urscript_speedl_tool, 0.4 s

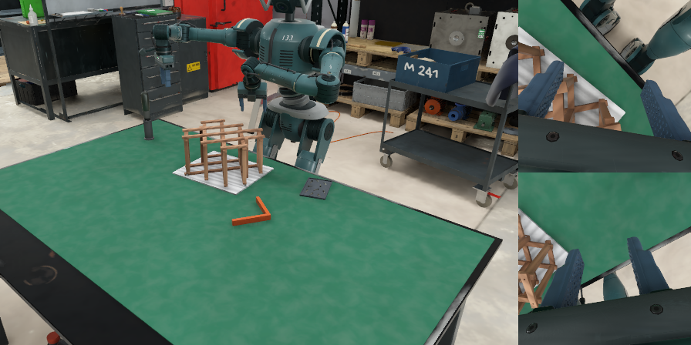R -394 520 1908, -1 100 0, -49 0 87, 46. L -19 586 1769, 4 90 43, 100 0 -10, 79. Base. Camera 821, 0 44 90, 100 -1 0

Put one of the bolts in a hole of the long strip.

speedl(in_tool([0.000, 0.000, 0.000, 0.00, 0.00, 0.00]), a=5) # right
rq_move(149) # right
speedl(in_tool([-0.120, 0.187, -0.033, 0.12, 0.21, -0.21]), a=5) # left
rq_move(96) # left
set_base([0.000, 0.000, 0.000])
